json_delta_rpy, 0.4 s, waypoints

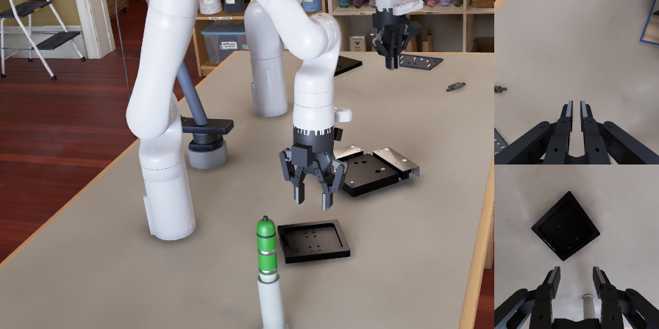R 402 -380 143, -7 -7 -100, 97 -22 -5, 50. L 421 300 171, 0 0 -100, -58 -82 0, 11. Camera 810 -1582 851, -36 82 -44, 93 35 -12

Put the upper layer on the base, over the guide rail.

{"right": {"position": {"x": -17.3, "y": -19.2, "z": -36.2}, "rotation": {"roll": -1.7, "pitch": -1.5, "yaw": -26.4}}}
